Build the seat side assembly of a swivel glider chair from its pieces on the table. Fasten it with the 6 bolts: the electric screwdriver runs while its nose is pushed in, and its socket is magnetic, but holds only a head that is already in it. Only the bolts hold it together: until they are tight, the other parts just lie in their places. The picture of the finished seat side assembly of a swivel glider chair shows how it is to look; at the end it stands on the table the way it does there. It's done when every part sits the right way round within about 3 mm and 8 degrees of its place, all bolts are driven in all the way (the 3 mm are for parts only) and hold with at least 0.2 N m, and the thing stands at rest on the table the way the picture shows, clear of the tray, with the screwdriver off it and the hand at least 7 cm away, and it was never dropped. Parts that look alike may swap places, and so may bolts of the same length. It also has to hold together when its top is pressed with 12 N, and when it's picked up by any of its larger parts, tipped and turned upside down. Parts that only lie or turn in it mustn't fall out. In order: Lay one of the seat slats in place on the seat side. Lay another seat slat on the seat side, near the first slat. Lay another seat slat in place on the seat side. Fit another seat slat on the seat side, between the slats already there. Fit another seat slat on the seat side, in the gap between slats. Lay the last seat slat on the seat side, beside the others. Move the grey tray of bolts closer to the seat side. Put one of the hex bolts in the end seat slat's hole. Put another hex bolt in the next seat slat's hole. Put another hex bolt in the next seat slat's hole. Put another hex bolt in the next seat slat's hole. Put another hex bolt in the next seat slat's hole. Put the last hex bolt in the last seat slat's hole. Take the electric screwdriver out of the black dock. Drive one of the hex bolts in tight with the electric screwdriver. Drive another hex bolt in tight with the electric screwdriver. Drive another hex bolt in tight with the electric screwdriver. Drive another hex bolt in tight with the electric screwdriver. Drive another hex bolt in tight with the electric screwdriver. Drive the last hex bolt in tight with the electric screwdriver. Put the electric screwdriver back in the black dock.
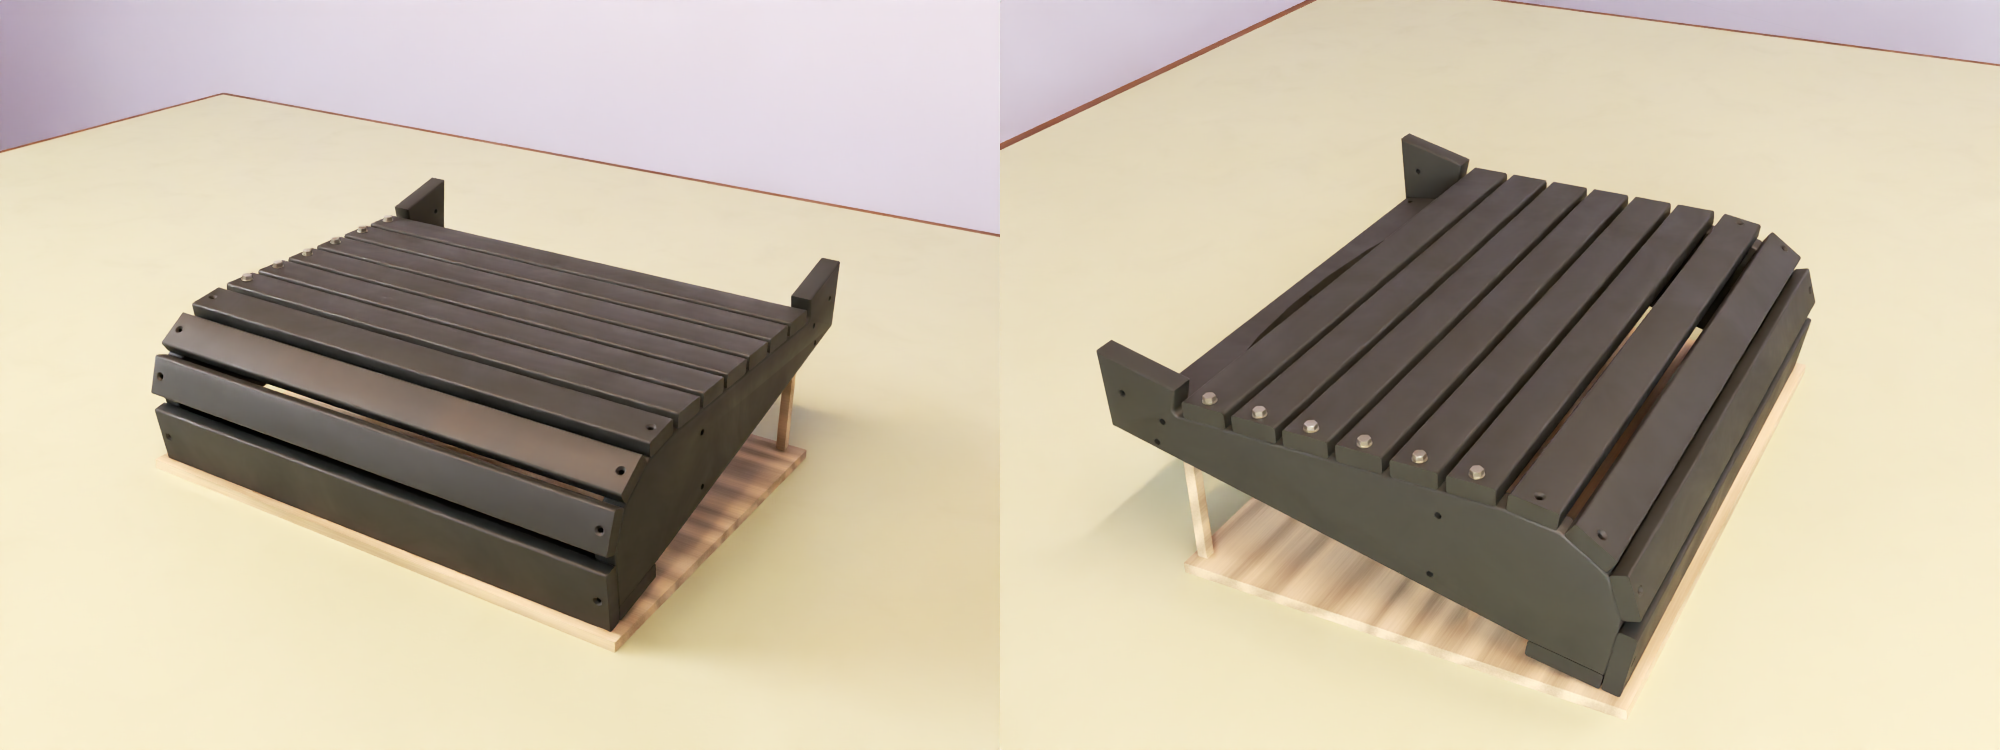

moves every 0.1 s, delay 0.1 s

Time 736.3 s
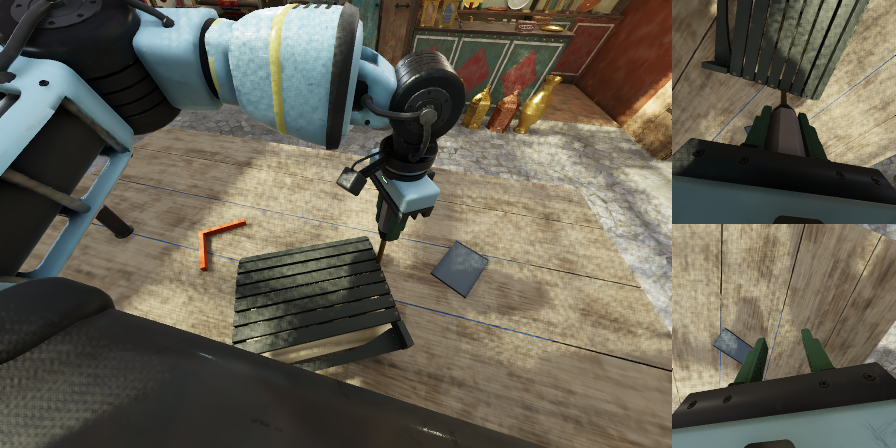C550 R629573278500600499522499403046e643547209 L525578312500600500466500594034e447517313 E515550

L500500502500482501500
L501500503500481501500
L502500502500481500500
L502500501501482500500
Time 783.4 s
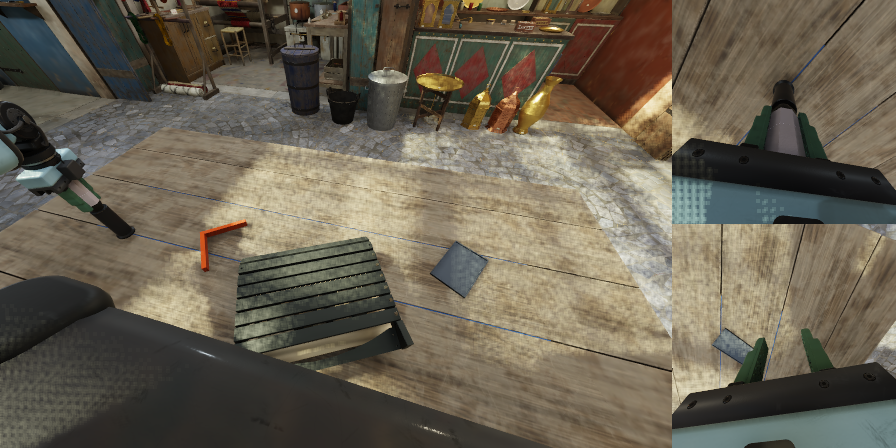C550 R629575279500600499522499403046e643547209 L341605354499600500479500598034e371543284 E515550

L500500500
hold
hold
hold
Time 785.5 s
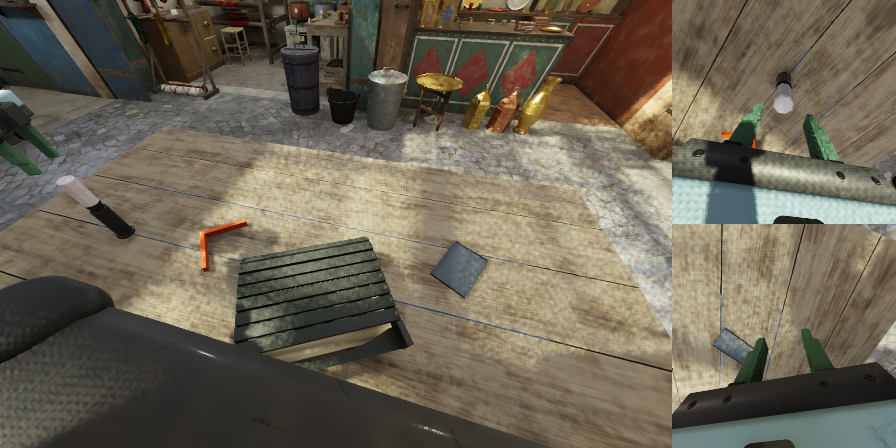C550 R629575279500600499522499403046e643547209 L341574354499600500479500598056e373533285 E515550

hold
hold
hold
hold
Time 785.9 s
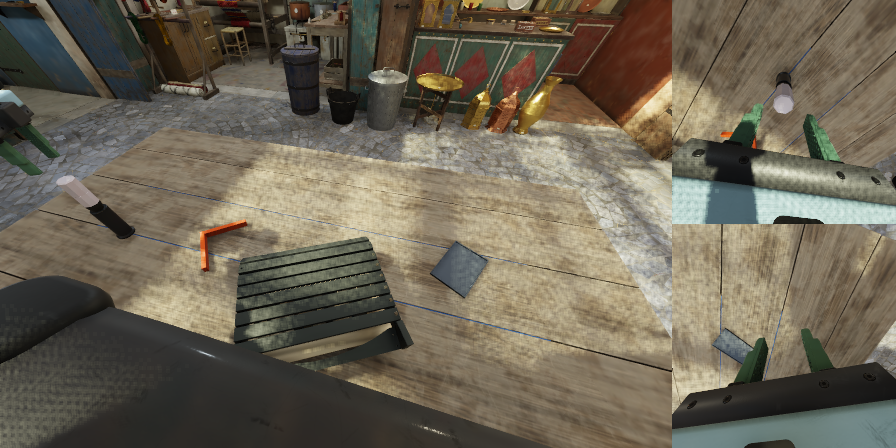C550 R629575279500600499522499403046e643547209 L341574354499600500479500598056e373533285 E515550

hold
hold
hold
hold
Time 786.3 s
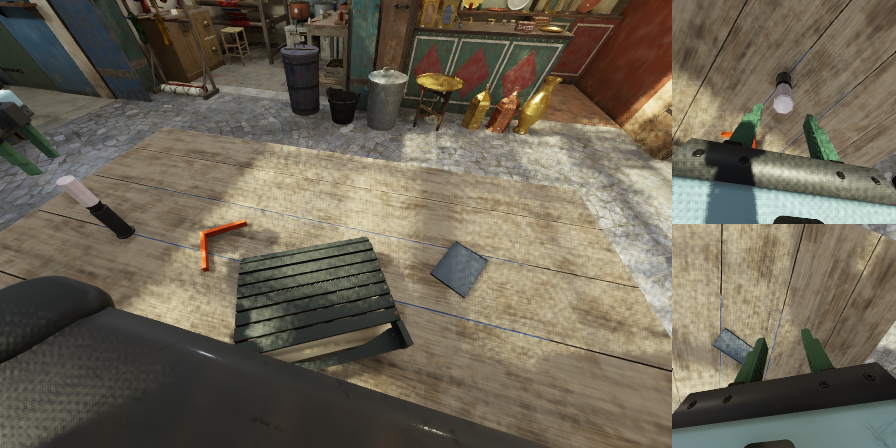C550 R629575279500600499522499403046e643547209 L341574354499600500479500598056e373533285 E515550

done
